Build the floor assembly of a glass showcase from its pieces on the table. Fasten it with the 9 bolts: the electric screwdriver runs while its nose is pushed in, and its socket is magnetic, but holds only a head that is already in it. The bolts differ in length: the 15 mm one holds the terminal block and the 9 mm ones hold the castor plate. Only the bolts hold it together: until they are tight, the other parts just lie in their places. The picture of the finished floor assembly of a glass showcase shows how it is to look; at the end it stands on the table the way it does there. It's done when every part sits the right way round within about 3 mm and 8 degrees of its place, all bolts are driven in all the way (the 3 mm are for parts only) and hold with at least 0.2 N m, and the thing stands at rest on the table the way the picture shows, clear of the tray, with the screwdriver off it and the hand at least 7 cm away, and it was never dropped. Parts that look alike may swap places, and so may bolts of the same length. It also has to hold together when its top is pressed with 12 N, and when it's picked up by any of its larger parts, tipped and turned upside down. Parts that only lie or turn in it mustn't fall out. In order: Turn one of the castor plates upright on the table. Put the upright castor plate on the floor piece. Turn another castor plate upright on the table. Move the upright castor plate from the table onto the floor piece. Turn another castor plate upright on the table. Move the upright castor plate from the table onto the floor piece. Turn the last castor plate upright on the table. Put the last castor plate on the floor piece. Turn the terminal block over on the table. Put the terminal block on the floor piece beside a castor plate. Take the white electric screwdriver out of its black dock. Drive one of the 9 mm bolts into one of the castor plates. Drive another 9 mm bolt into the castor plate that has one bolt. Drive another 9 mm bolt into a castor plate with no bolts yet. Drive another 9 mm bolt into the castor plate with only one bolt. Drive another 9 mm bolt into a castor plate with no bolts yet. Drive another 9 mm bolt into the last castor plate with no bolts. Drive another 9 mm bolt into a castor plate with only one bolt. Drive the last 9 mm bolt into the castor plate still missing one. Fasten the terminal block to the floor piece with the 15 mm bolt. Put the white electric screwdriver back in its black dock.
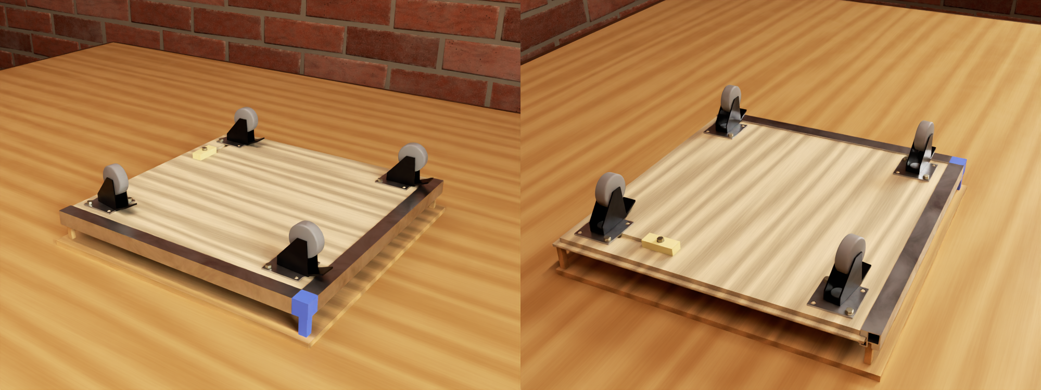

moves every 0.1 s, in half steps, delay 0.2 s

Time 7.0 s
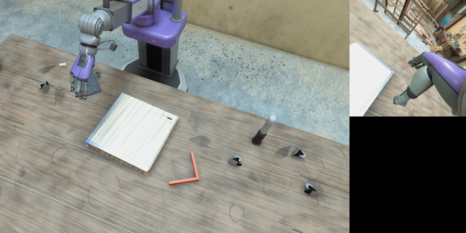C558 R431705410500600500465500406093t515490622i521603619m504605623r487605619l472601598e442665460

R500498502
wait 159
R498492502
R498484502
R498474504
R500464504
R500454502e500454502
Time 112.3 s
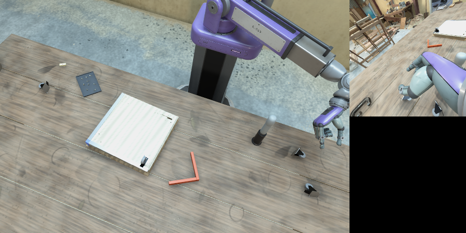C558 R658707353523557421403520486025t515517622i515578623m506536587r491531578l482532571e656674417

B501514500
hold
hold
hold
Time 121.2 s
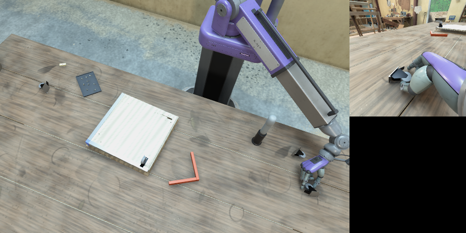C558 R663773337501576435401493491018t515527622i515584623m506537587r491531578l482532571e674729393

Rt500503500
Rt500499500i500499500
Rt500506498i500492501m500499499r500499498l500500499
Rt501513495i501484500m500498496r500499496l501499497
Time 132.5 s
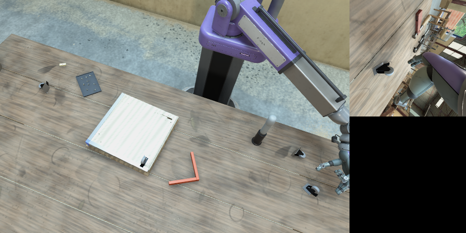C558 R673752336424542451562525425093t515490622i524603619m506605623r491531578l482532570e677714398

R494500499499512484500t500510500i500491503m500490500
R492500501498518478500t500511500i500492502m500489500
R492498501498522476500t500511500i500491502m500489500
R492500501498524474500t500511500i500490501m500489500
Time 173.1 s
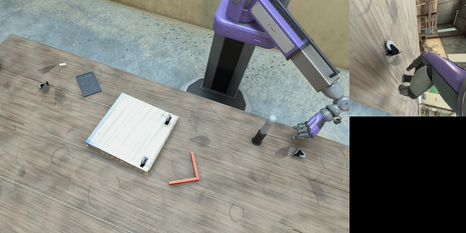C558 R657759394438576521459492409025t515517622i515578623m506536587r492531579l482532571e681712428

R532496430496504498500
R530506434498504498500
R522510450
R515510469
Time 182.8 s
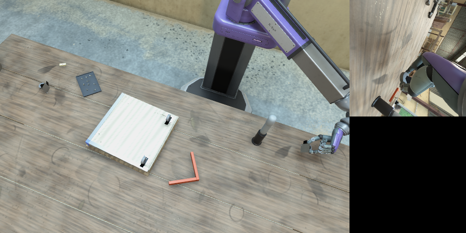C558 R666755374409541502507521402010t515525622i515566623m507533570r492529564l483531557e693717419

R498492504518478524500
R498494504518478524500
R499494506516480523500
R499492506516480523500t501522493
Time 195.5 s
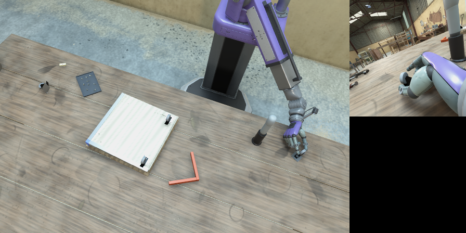C558 R662767378535541416415476453026t515517622i515578623m506536587r491531578l482532570e654740451

R477462540
R477468538
R479478532
R486488519
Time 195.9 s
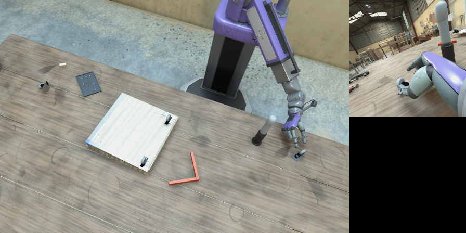C558 R658760385535541416415476453026t515517622i515578623m506536587r491531578l482532570e650733459

hold
hold
hold
hold
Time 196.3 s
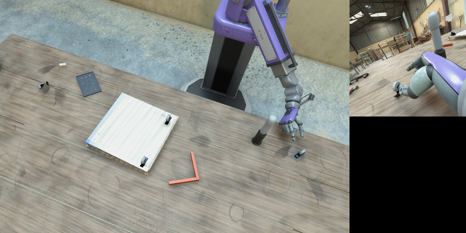C558 R656758389535541416415476453026t515517622i515578623m506536587r491531578l482532570e648732461

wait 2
Rt500499501i500502500m500501502
Rt500492501i501509499m499507511
Rt500483501i504516498m499526529
Rt500478500i507518497m499554533
Rt500481499i506517496m501554523
Ri505510497m501536507
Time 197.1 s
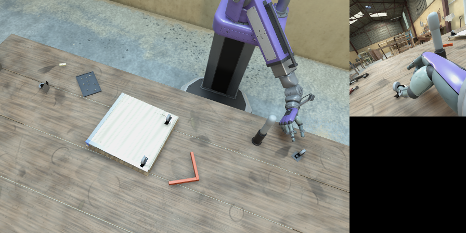C558 R656758389535541416415476453051t515505623i518590622m505552609r491531578l482532570e648732461

Rm501521499
Ri501501500
hold
hold
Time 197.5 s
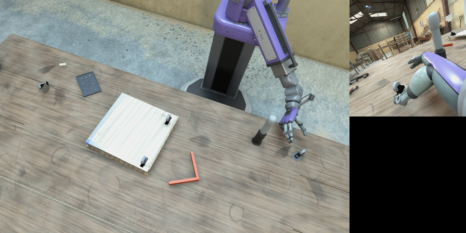C558 R656758389535541416415476453093t515490622i524603619m506602623r491531578l482532570e648732461

hold
hold
R498496500500500498500t500503500i500497501m500496500
R498492500499502492500t500507500i500494502m500492500
R498486500497504484500t500510500i500492502m500490500
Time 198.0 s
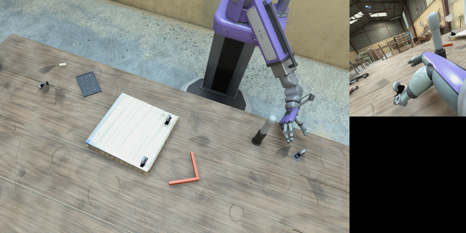C558 R656758389535541416415476453093t515490622i524603619m506605623r491531578l482532570e648732461

R498476500496508476500t500511500i500491502m500489500
R498470500497508468500t500511500i500491502m500489500
R500472498497508466500t500511500i500492501m500489500
R500478498497510464500t500510500i500491501m500489500
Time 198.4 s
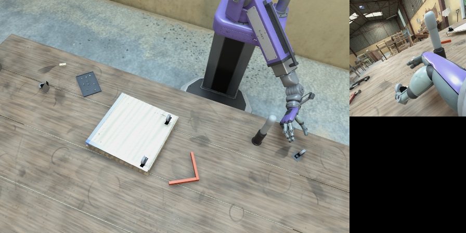C558 R656754388537534413410488457076t515502622i524593622m506593623r491531578l482532570e649728461

R500480496497510464500t500508500i500490500m501489500
R500480496497510466500t500506500i500494500m501495500
R498482496497510466500t500505500i500495500m500496500
R500486498497510466500t500502500i500499500m500499500
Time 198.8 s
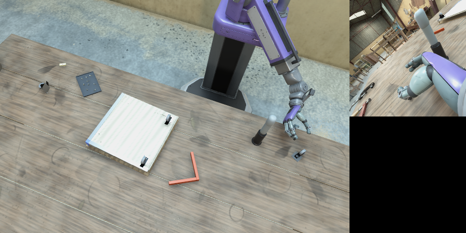C558 R657749388538522410408512463052t515513622i524582623m506579623r491531578l482532570e650724460

R500486498497510464500t501502499i500495500m500495499r500500499l501500499
R500486498497510466500t501513497i499489499m500490498r500499496l501499497
R500486498497510466500t502524493i499483498m499485496l502499496
R502486498497512466500t502524493i499485498m499488497r500499496l502499496
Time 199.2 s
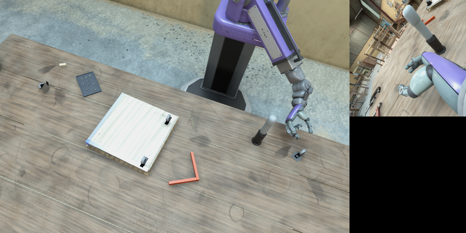C558 R657745387535510407411535470043t515518622i524577623m507575622r491531578l482532570e651721460

R502486498497512464500t499490503i501507501m500508502r500501503l500501502
R502488496497510466500r500501503l499502504
R502490496499510466500
R502490496499512466500
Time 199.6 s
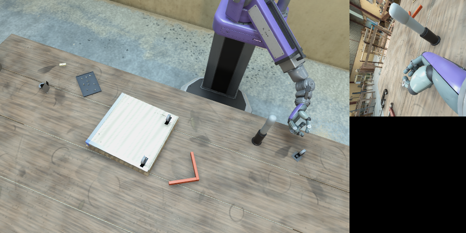C558 R657742386529499404421556476023t516531620i523569622m506569621r492531576l483531567e653718459

R500490498497512466500t500498500l500500501
R500492498497512466500
R500492498499512466500
R500492496499512466500
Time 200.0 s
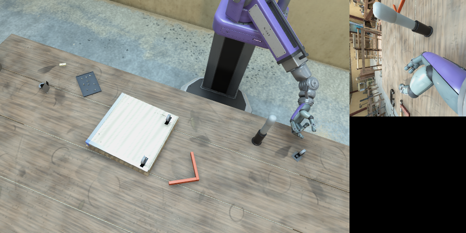C558 R657740385519491402436574481042t515519622i524576623m506576623r492531578l482533570e654715457

R500492496497514466500
R502492496497514466500
R502492496499512466500
R502494496499512468500
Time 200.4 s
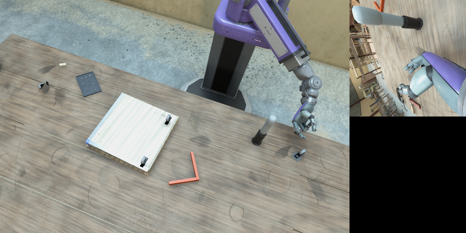C558 R657739384506486401455588485042t515519622i524576623m506576623r492531578l482532570e656712456

R502496496499514468500
R504496496499514466500
R502494496499514466500
R502494496499514466500
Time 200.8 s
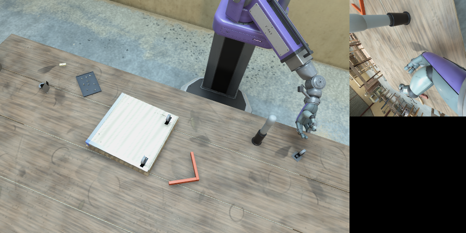C558 R658738383493485401477597487042t515519622i524576623m506576623r492531578l482532570e657709454

R502496496499514466500
R500494496499516466500
R500494496499516468500
R502496496501516468500
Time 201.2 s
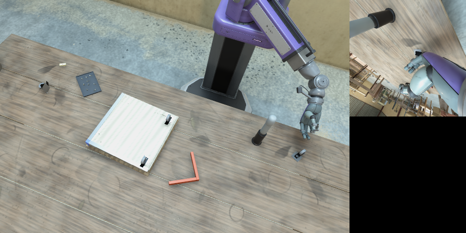C558 R658737382478488403501599488042t515519622i524576623m506576623r492531578l482532570e658706452

R502498496501516468500
R502498496499516468500
R502498494499516468500
R502500494501516466500
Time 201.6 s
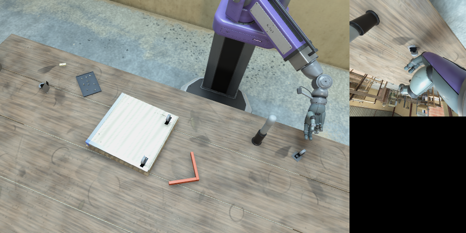C558 R658737382464495407523596486042t515519622i524576623m506576623r492531578l482532570e658703450

R502500496501516468500
R502500496501518468500
R501500494501518468500
R501500494501518468500
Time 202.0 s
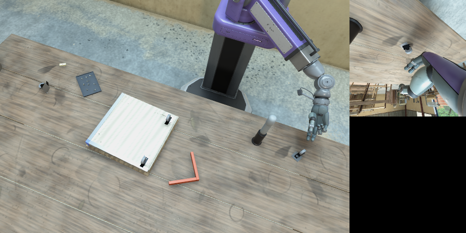C558 R659738381453505412544588481042t515519622i524576623m506576623r492531578l482532570e659701447

R500500496501518468500
R500502496501518468500
R500500496503518468500
R501500494503518468500
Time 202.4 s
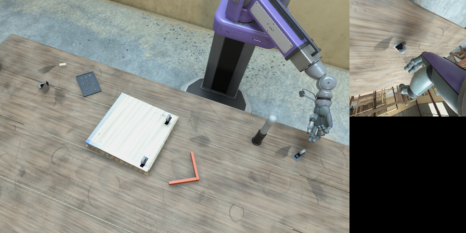C558 R659739380444518419560576475042t515519622i524576623m506576623r492531578l482532570e658699444

R501502494503520470500
R500506496503520470500
R498506496503520470500
R499504494503520470500
